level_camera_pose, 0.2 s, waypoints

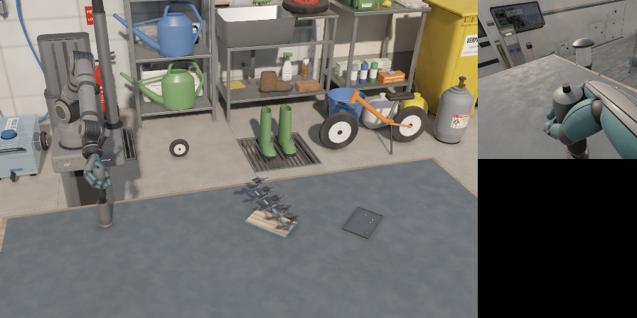R -417 912 1339, 70 59 -41, -54 7 -84, 2, tips 12 29 103, 18 45 104, 3 42 104. Base. Camera 1843, 1 52 86, 100 -1 0
R396728585570559459446507416002t500500500i500500500m500500500 B500500500

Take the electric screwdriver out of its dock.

R395711585570559459445507417000t501503499i500497499
